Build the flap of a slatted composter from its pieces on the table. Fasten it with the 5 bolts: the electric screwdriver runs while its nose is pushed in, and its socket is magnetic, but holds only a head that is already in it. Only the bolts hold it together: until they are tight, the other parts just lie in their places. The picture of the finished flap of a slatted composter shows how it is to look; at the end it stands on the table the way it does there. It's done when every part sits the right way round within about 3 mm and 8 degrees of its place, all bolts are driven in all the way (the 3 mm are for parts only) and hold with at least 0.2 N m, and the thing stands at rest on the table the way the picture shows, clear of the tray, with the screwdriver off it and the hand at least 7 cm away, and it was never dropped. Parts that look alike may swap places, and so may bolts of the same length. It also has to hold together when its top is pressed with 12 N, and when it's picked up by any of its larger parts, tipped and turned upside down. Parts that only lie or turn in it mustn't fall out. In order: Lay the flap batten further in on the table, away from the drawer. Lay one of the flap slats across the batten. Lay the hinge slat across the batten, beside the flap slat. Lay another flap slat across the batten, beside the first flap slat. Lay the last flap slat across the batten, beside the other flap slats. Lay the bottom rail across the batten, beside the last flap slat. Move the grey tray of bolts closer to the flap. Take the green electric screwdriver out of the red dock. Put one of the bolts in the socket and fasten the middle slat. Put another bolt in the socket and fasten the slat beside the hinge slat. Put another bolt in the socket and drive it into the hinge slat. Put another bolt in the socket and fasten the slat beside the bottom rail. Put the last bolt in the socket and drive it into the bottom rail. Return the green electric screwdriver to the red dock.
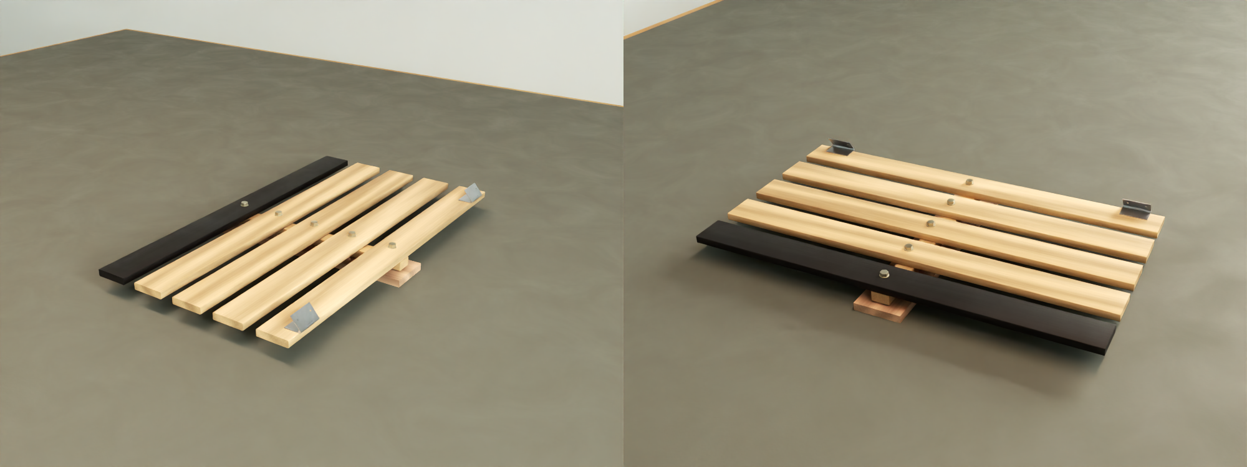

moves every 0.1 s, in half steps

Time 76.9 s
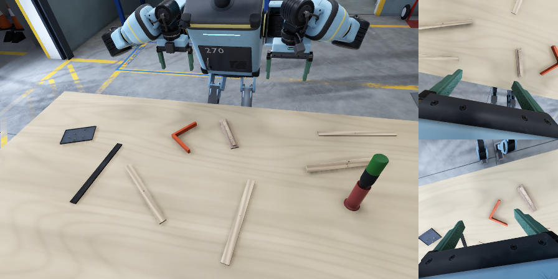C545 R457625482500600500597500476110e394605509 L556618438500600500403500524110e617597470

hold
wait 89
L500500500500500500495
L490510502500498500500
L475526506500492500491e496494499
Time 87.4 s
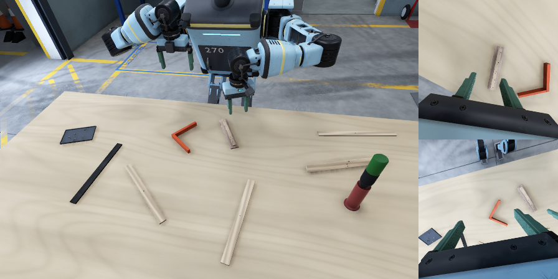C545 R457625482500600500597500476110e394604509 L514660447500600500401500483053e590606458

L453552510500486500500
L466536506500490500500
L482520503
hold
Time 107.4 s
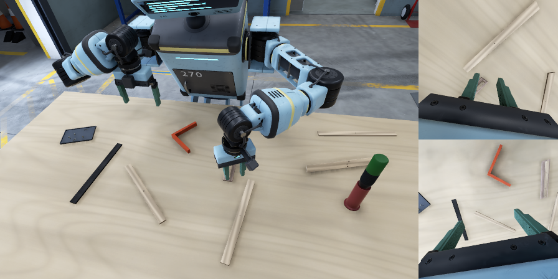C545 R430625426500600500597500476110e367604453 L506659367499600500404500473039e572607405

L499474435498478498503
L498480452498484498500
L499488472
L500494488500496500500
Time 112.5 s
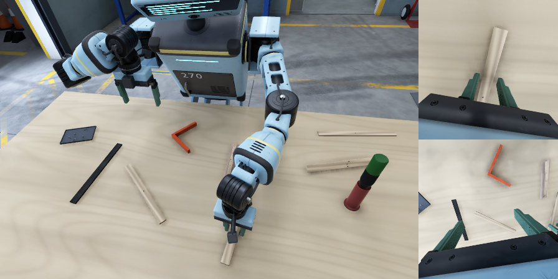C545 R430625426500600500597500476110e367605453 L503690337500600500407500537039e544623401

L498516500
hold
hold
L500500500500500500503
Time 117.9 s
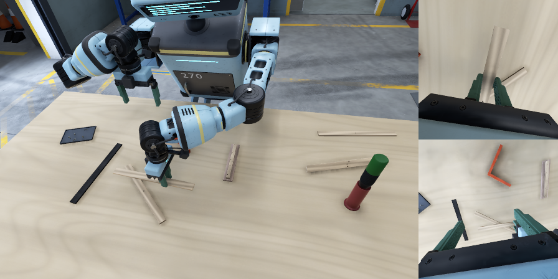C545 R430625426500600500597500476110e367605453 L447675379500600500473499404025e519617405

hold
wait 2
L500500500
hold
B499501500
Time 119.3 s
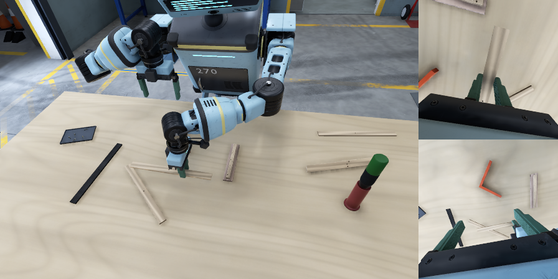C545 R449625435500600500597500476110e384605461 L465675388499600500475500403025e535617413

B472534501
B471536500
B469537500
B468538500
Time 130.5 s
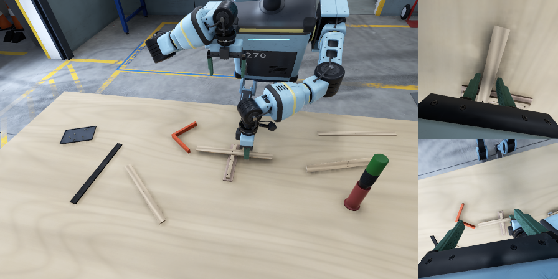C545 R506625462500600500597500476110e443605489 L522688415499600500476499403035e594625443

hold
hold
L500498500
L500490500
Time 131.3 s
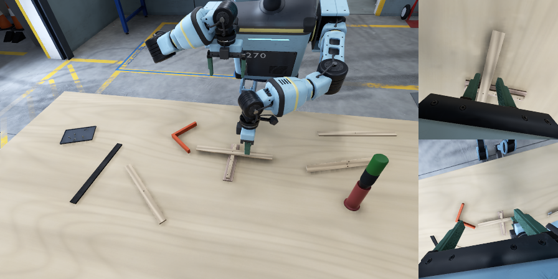C545 R506625462500600500597500476110e443605489 L523679415500600499475499403035e596620441

L568448484500510500504
L590464481500514500500e588476479
L596474480500516500500
L598480479502514500500
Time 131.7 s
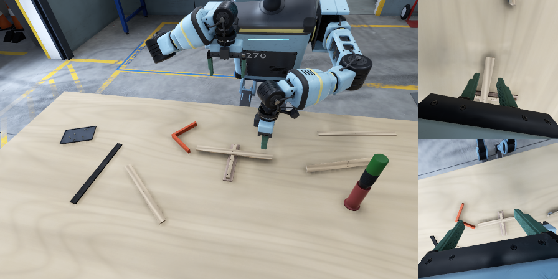C545 R506625462500600500597500476110e443605489 L540670412499600499466498406039e613616437

L596482482502514500500
L596482482502516498500
L598480481500516498500e585486508
L596478482500514500500
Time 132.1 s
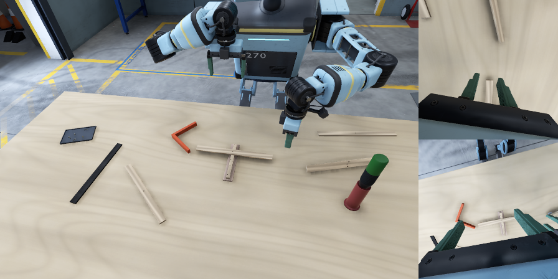C545 R506625462500600500597500476110e443605489 L561666407500600499455499410039e632614438

L597476484500514500500
L599476483502516500500
L600476481502514500504e575484522
L600478481500514498500
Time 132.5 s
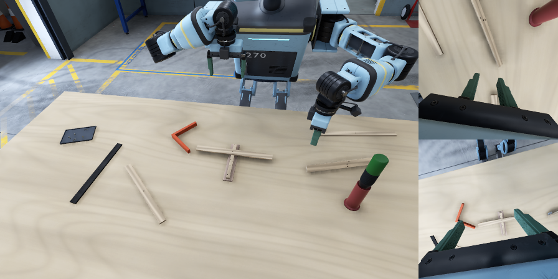C545 R506625462500600500597500476110e443605489 L583661404499600499446499416042e650612442

L598478481500514498500
L592476480500514500500
L582480484500512500500
L563484489500510500500
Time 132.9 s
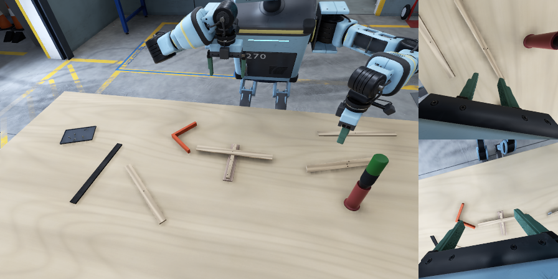C545 R506625462500600500597500476110e443605489 L603656400499600499438499422043e662610448

L541488493500506500500e520490513
L519496495500502498503
L506500497
L500502500502500500497
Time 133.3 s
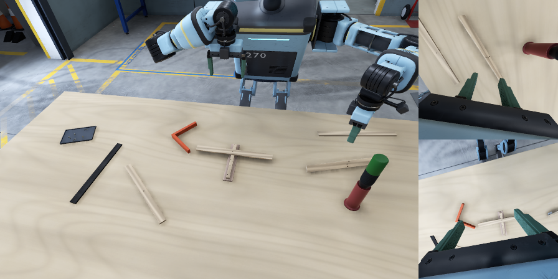C545 R506625462500600500597500476110e443605489 L608655399500600499435499424046e665609450

hold
hold
hold
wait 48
L500500500500502500500
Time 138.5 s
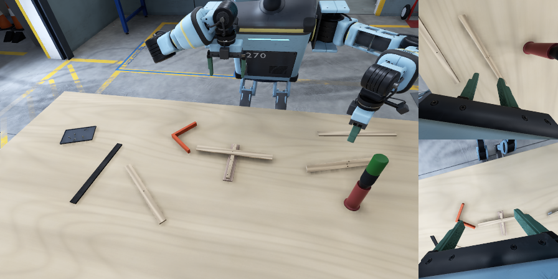C545 R506625462500600500597500476110e443605489 L608654399500600500435500424041e665609450

L504502499500516500500
L508502499500534500500
L514500498500552500500
L520498497500566500500
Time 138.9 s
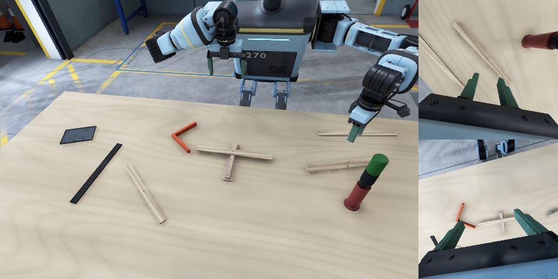C545 R506625462500600500597500476110e443605489 L610655398500600500419500441041e666610450

L520500497500568500500
L518502497500564500500e509496507
L514502498500552500500
L510500498500536500500
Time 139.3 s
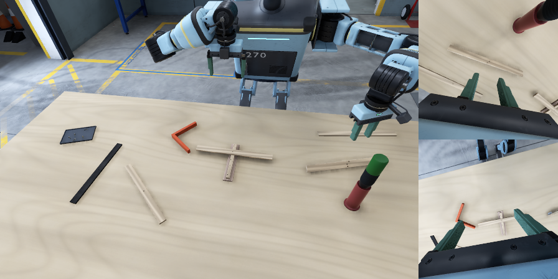C545 R506625462500600500597500476110e443605489 L614654398500600500401500483041e668609452

L504502501500520500500
hold
L500500500
hold
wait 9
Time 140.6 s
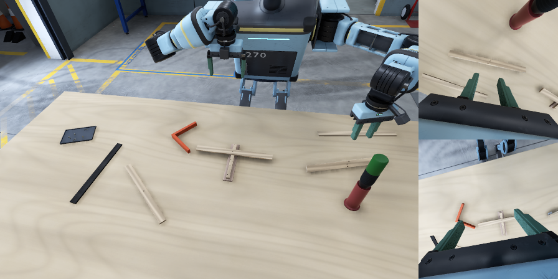C545 R506625462500600500597500476110e443605489 L614655398500600500400500492041e668610452

hold
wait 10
L500504500500506500500
L502512500500522500500
L504524499500540500500
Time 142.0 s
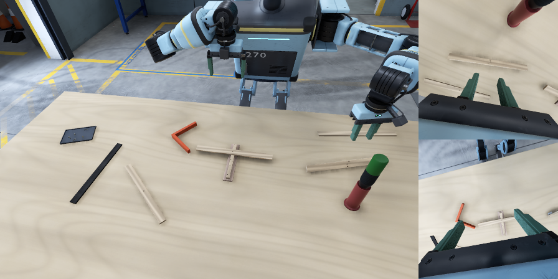C545 R506625462500600500597500476110e443605489 L615656398500600500400500503041e668610452

L506534501500556500500
L508542501500566500500
L508546499500570500500e507512505
L508546499500570500500
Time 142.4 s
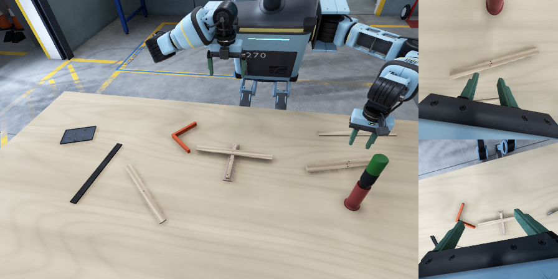C545 R506625462500600500597500476110e443605489 L616666398500600500413500550041e670613453

L508546499498570500500
L508546499498570500503
L510544500500570500500
L512544500500568500497e503510504
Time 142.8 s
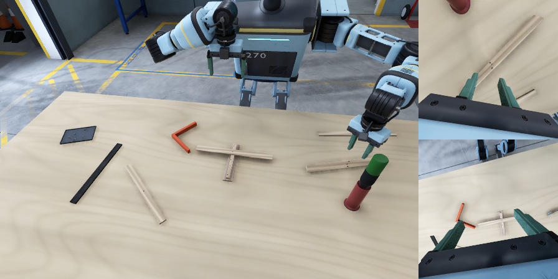C545 R506625462500600500597500476110e443605489 L618675397500600500449500586044e671617454

L510546498500566500500
L508548499500562500497
L506552501500550500500
L504550501498532500500
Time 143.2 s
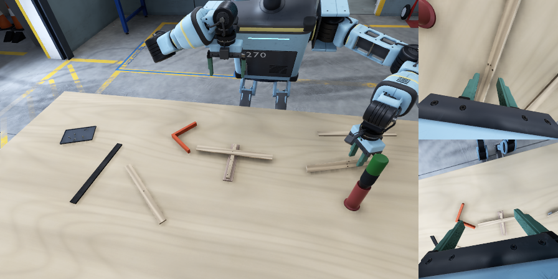C545 R506625462500600500597500476110e443605489 L620686397500600500488500599039e671620454

L502544502500514500500
L502530500500504500500
L502514500
hold
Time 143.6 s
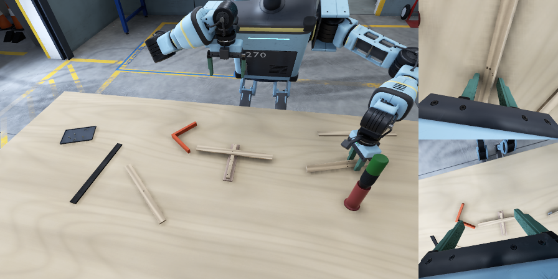C545 R506625462500600500597500476110e443605489 L620692397500600500492500600039e670623455

L500500500
hold
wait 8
L500502500500500500461
hold
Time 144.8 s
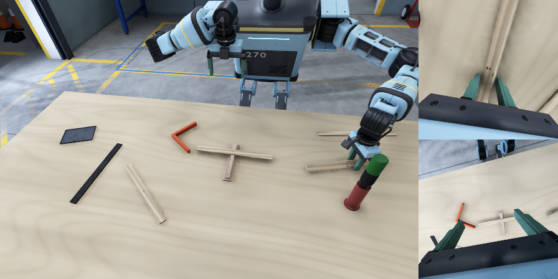C545 R506625462500600500597500476110e443605489 L620692397500600500492500600027e670623455

hold
hold
hold
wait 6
L500488500
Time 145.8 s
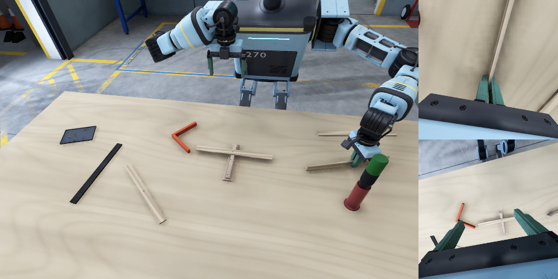C545 R506625462500600500597500476110e443605489 L620692397500600500492500600005e670623455

L500470500
L500452498
L500444498e506474499
L500452500
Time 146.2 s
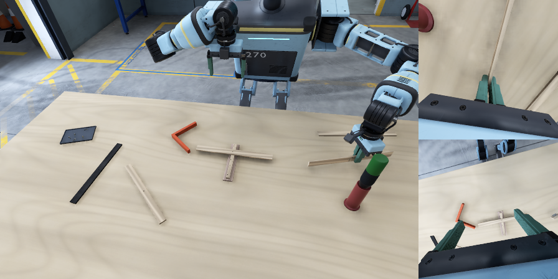C545 R506625462500600500597500476110e443605489 L620683397500600499492501600005e671619455

L500464502
L500478500
hold
hold
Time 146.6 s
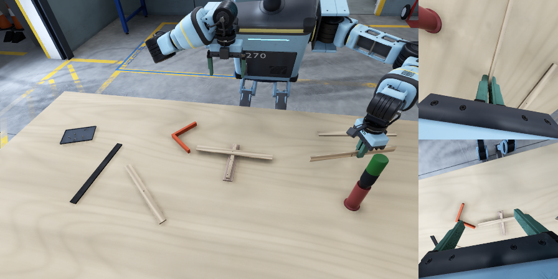C545 R506625462500600500597500476110e443605489 L620678397500600500492500600005e672618455

hold
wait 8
R500500500500500500494 L498498502
R500502488499500494500e491496508 L481494509504492501500
R499504472496502487483e483492517 L459490519510482500500e479496485
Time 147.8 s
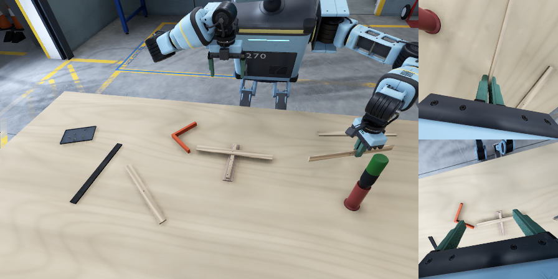C545 R506626461503600500597497476097e442605489 L617678399499600502487498599005e671618454

R499504456494502477500e476492524 L436484531516474501500
R500506441493500469487e474500525 L421476538521468505500
R503508433492500463500 L415478547523464506500e461500476
R504502428489500461487e486536513 L413472547524462508500
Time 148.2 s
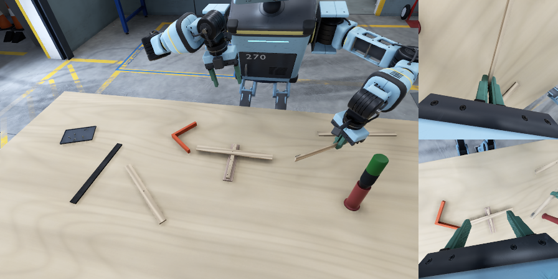C545 R507626448526596494593473476072e438605494 L600672407494599516464483592005e664618449

R504502426487500462500 L410468544522462510500
R504512426489500461488 L413482547522462512500
R506506426489500461500 L410472544521462515500
R508508430490500463491 L410470544519464515500
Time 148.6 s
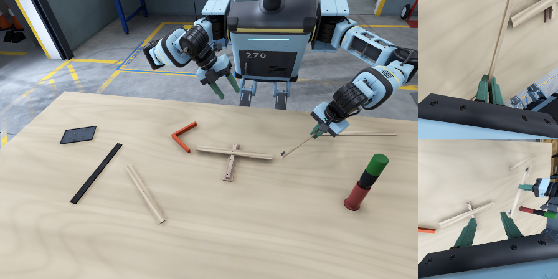C545 R508628432552584487582446479047e437614494 L581667417479594528443465574005e657618446

R517518434490500467500 L406470544519464517500e480504491
R524528439491500471497 L408472542517462517500
R536536451494500479500 L408472542516462520500
R545542466496502487500 L406474542516462520500
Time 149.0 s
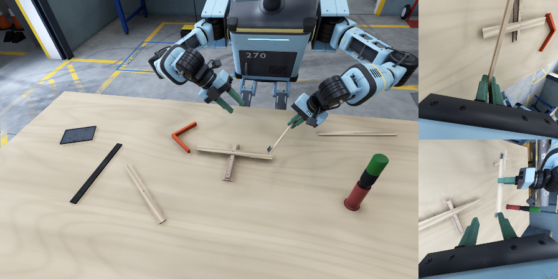C545 R514634420567572484570431483042e441624491 L561661426459586530431449551005e653620444

R547544478 L405472540514462522500e485506494
R544546484500500498500 L405470538512462522500
R541542489500500498500e518514489 L414470533510464521500
R537536494 L422474528507468519500
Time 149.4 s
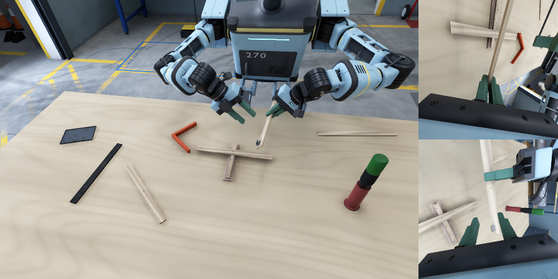C545 R523643417569571483569429483042e446629488 L541654434439576523429435527005e649621443

R526526496 L439480521505474517500
R518520497 L456488516502482514500
R510508496 L477494506
L492498501500496502500
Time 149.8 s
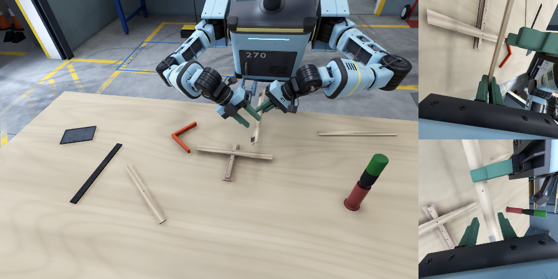C545 R527647416569571483568429483042e448630487 L533652437431571517432429518005e646622442

hold
hold
hold
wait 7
R502502500500500500503
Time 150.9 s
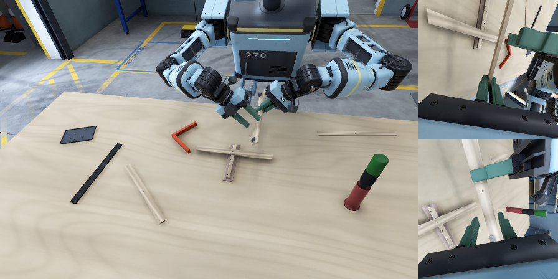C545 R527647416569571483568429483042e448630487 L533652437431570517432429517005e646622442

R510510496
R517516495500500500493
R519516495
R517514495
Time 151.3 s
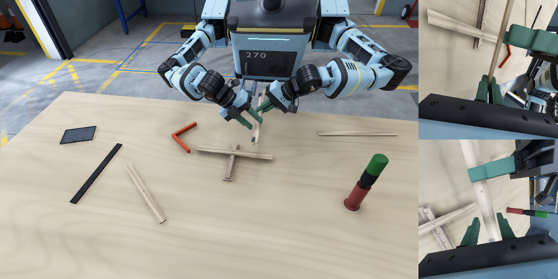C545 R529649415569571483569429483038e450632486 L533652437431571517432429517005e646622442

R510508496 L500500500
hold
hold
R500500500500500500462
hold
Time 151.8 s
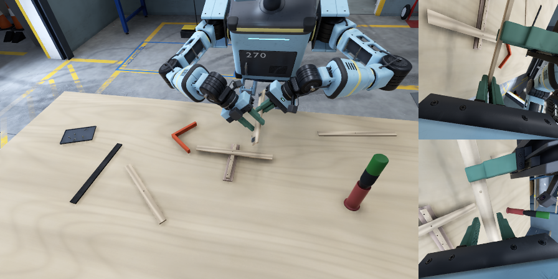C545 R531650415569571483568429483037e451632486 L533652437431571517432429517005e647622442

R500500500
hold
hold
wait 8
L500500500500500500517
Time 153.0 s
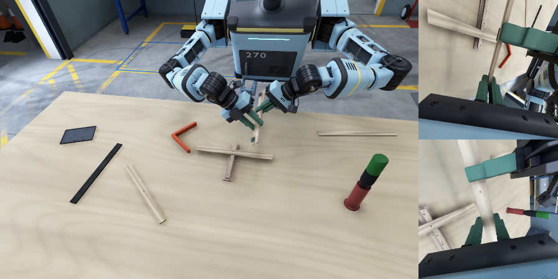C545 R531650415569571483568429483025e451632486 L533652437431570517432429517005e646622442

hold
hold
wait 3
L502498500
L513486496
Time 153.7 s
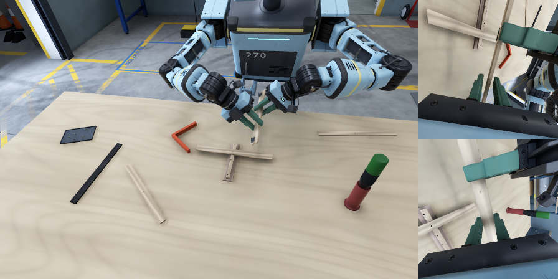C545 R531650415569571483569429483025e451632486 L533652437431570517432429517022e647622442

L527470493
L541458489
L547450488
L541458489
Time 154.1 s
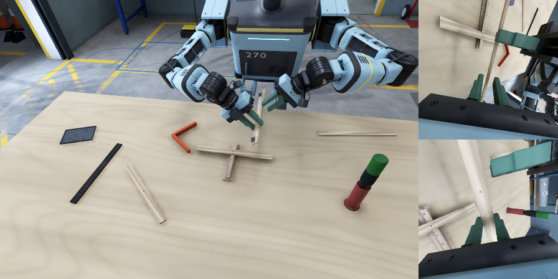C545 R531650415569571483569429483025e451632486 L541644435431570517432429517022e653619444

L529472493
L514486498
hold
L500500500
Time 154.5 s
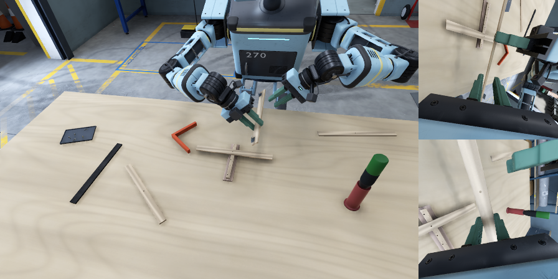C545 R531650415569571483569429483025e451632486 L545640434431571517432429518022e656617445

hold
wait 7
L502500500500500500505
R490508502503512506500 L518496499497500494500e511484504
R478516504504528513500 L542492497496500487500
